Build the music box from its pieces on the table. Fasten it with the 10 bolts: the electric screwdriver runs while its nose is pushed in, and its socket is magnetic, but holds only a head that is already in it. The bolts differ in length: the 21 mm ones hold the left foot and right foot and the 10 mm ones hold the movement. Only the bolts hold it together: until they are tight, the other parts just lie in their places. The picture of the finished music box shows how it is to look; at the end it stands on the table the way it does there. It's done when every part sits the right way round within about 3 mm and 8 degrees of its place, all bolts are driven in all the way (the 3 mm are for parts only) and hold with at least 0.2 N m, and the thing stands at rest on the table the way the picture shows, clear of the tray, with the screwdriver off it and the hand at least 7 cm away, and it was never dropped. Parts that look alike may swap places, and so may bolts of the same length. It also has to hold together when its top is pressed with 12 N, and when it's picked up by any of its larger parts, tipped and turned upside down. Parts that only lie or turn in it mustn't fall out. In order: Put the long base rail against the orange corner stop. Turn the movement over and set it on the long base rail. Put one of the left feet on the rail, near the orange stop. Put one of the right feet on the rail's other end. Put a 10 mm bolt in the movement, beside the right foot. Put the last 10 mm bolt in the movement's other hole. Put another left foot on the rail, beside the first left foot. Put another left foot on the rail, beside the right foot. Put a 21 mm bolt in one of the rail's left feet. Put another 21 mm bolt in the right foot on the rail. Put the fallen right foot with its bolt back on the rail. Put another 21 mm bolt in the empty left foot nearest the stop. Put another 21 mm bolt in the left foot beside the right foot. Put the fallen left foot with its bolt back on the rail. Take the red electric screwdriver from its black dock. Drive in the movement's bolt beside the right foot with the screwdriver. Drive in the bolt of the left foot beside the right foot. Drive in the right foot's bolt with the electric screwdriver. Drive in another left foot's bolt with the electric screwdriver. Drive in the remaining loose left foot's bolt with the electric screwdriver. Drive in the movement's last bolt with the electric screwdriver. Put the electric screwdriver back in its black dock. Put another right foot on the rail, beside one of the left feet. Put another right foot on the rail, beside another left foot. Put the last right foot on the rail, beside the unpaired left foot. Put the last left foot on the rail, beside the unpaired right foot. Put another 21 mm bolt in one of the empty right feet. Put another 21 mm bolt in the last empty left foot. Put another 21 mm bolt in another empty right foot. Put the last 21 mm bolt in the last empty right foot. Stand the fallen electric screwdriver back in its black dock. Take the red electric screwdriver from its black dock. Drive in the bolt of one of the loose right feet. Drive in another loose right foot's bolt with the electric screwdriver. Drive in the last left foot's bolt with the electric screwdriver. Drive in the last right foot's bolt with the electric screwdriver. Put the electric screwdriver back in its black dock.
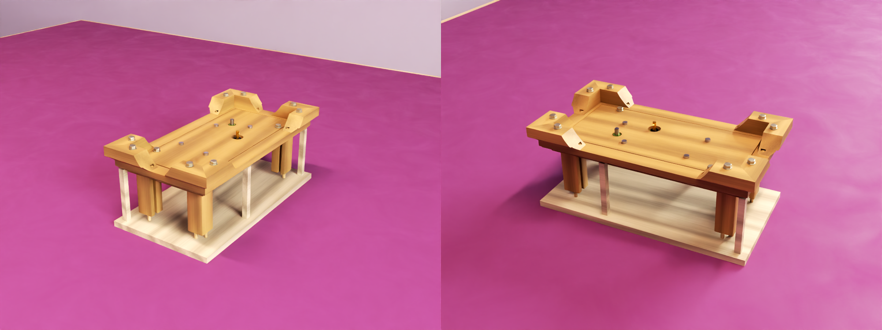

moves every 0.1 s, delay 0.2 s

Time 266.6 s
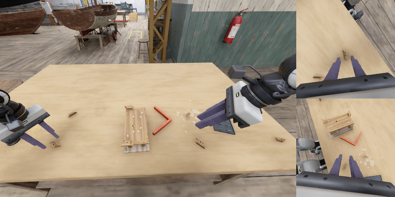C543 R545583303463590520548500588030e629522244 L388615301501600500450501413042e359540232

hold
hold
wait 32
L503501498500500500490
L508502496500499500500
L511505494
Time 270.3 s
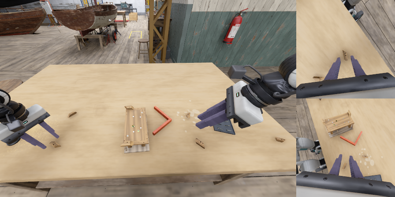C543 R545583303463590521548500588030e629522244 L388615301501600500450501413042e359540232

L511510495500499500500
L509512496500499500500
L505511498500499500500
L501508499
L500505500
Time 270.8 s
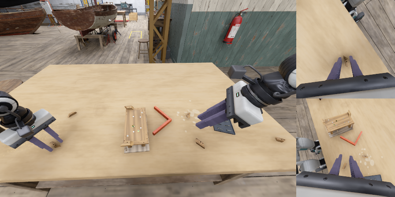C543 R545583303463590521548500588030e629522244 L393619298500600500452500412032e359541232

L500503500
hold
hold
L500500500500500500478
hold
hold
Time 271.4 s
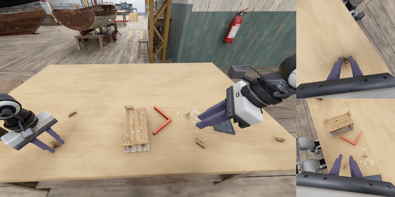C543 R545583303463590521548500588030e629522244 L393621298500600500452500412032e359541232

hold
hold
hold
L500500500500500500494
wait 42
R500499500500500501503 L500498500
R500497500500500503500 L500496500
R500494500501500506500 L501491500
R500489500502500510497 L503486500500500499500
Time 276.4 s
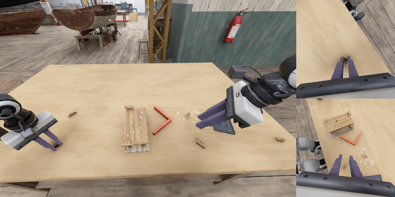C543 R545582303462590521548501588030e630523243 L393621298500600500452501412016e359541232

R501485500502501513500 L509482501499499497500
R502483500502501515500 L519481502498498493500
R501483500502500517500 L530481503496497490500
R501482500502500517500 L539481503495496486500
R502481500502500517500 L546482503495496484500
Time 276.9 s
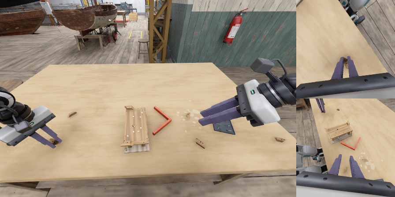C543 R546575303443578524548508587028e633534230 L399612299508600499454502411016e360540234

R501481500502500517500 L548482504494495483500
R502482500502500517500 L549483504494495483500e505501518
R502482500501500517500e499518484 L549483504494496484500
R502481500501500517500 L548482503494496484500
R502480500501499517500 L547481503493496483500e506503516
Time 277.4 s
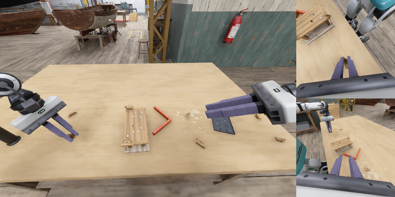C543 R547566303421555527544520588028e633544219 L424602301537592489463504407016e362542244

R501482500502499516500 L547480504493496483500
R498487500501500513500 L547480504493496484500
R494492502501500510500 L547480504492496484500
R489497503501500506500e501492504 L547480505492496483500
R487501503 L547481505492496484500
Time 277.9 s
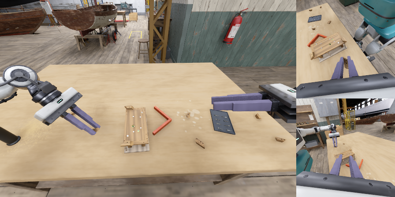C543 R547557303409530527536529589028e633548215 L450592302563575481471501404016e367545254

R489502502 L546480504492497484500
R494501502500500501500 L546479504492497484500
L546479504492497484500e513511516
L546479504491497484500
R500500500 L545480504491497484500
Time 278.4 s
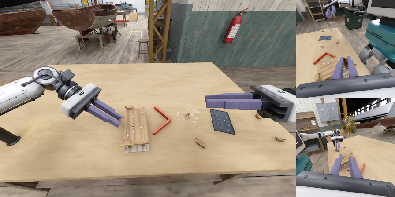C543 R542557305407526527535530589028e633544218 L476580304583550475475493403016e374551264

L544480503491498484500
L544479504491498484500
L544479505491499484500
L544478505491499485500
L543478504491499485500e529520514
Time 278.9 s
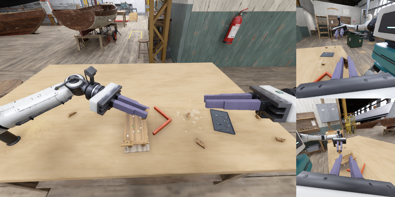C543 R542557305407526528535530589028e633544218 L501569306594518472475483405016e386562273

L543478504491499484500
L542479505491499485500
L539480505491499486500
L533483504493500488500
L523488503495500491500
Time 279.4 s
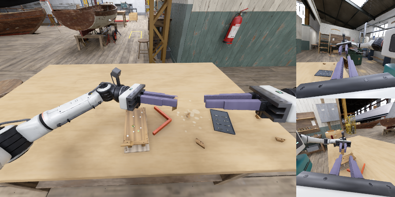C543 R542557305407526528535530589028e633544218 L525557308595486472469474408016e405574280

L514493502497500495500
hold
hold
hold
hold
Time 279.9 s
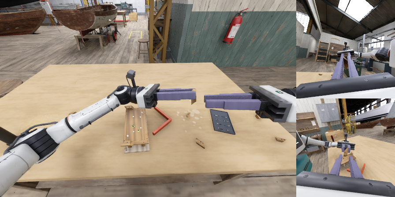C543 R542557305407526528535530589028e633544218 L534553309593474473466472410016e413578281

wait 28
R499500500
R498501500
R495502501
R492503502501500499500
R490503502
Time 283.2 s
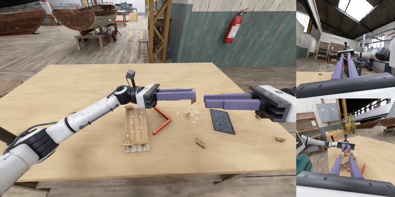C543 R541557305407526528535530589028e633544218 L533553309593474473466472410016e413578281

R490503502
R490503503
R491503503 L501500500
R493503502
R496501501
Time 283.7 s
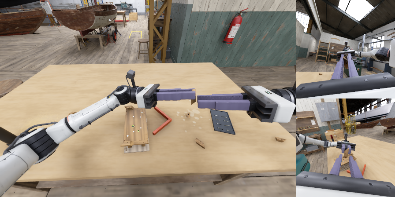C543 R536559306408527528535529589028e634541223 L534553309593474473466472410016e413578281

hold
hold
R500500500500500500482
hold
hold
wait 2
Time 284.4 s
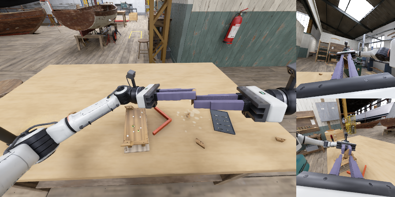C543 R535559307408527528535529589028e634540224 L534553309593474473466472410016e413578281

hold
hold
R500500500500500500494
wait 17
L500500500500500499515
L500500500500500499513
hold
hold
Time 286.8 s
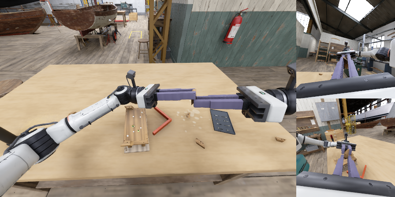C543 R535559307408527528535529589016e634540224 L534553309593473473466472410016e414579281

hold
L498501501
L495501502
L489503503
L483505505500500501513
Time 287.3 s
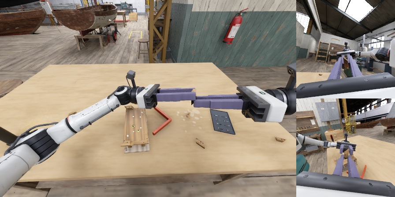C543 R535559307408527528535529589016e634540224 L533553310592473473466472410029e413579280

L474508508499500502500
L467511509499500504500
R498502501499500499500 L463514509499501508500e472484496
R495504503497501497500 L461515508499501512500
R491509506493502494500 L460517508498501516500
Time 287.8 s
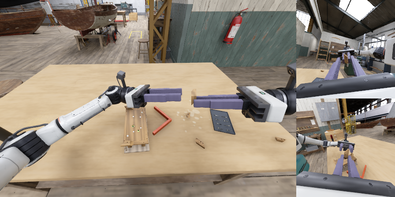C543 R534559307408527528535529589016e634540224 L520558313594478473467469411042e403575278

R487513507490503491500 L461518508498501517500
R484515509488504489500 L461518508498501518500
R483516510487505488500 L460519508498500518500
R483515511487505488500 L459519507498499518500
R483515511487506488500e486473537 L459519507498499518500
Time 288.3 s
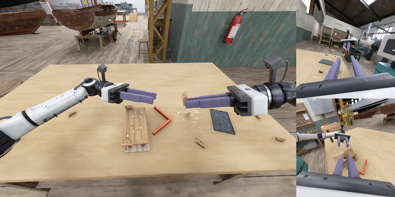C543 R528565311414545526544538581016e632530238 L498567318596506473478458412042e389562275

R483515511488507488500 L459518507498499518500
R483516511488507488500e479474537 L459519507498499518500
R484515510488507488500 L458519507499498518500
R484515510489508487500 L458519508499498518500
R484515510490509487500 L458518508498497518500e493481497
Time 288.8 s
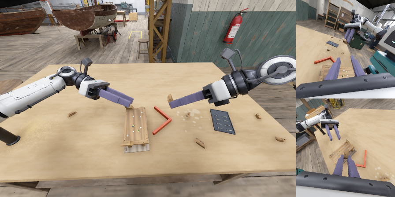C543 R518573317430568521562544565016e621515259 L475577322590537475496450414042e381551272

R484515509490509487500 L458517508499497518500
R484514510490509487500 L457517508499497518500
R484514510491509487500 L456518509499496517500
R484514510491509487500 L457518509500495517500
R485514509492510487500 L458517509500495518500
